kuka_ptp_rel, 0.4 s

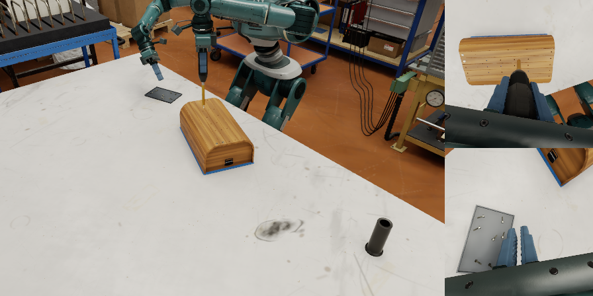R joints 66 63 -81 102 -70 61 -112, 436 -204 869, -1 59 -81, 65 62 44, 8. L joints 110 36 -96 87 -74 96 15, 498 170 1069, 0 -1 -100, -60 -80 1, 31. Torso joints 374. Base. Camera 1225 1058 1586, -54 -59 -60, -74 67 1

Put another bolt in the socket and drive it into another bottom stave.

R: PTP_REL {A1 4.12, A2 -1.84, A3 -5.07, A4 3.57, A5 -20.87, A6 10.40, A7 -10.78}
R: GRIP(8.8)
L: PTP_REL {A1 -0.76, A2 8.54, A3 -0.36, A4 -5.08, A5 -3.46, A6 2.36, A7 -13.50}
L: GRIP(0.0)
